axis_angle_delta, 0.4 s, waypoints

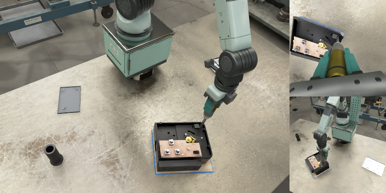R 473 -9 220, -1 4 -100, 0 100 4, 34. Camera 662 -489 829, -46 40 -80, 57 82 8

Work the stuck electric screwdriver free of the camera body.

position: 0.0 0.0 0.2; rotation: 0.35 0.93 -0.07 0.2; gripper: 2.4
